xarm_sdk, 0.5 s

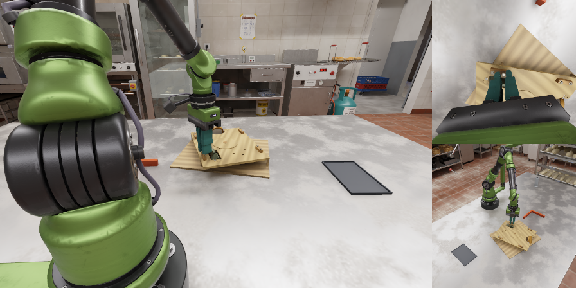R 342 -104 60, 0 0 -100, 84 54 0, 11. Camera -174 -122 314, 90 -2 -43, -3 -100 -1
arm.set_servo_cartesian([342.3, -104.1, 59.6, -179.8, 0.1, 122.7])
arm.set_gripper_position(103)

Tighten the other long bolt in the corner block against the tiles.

arm.set_servo_cartesian([345.7, -99.2, 59.6, -179.8, 0.1, 167.0])
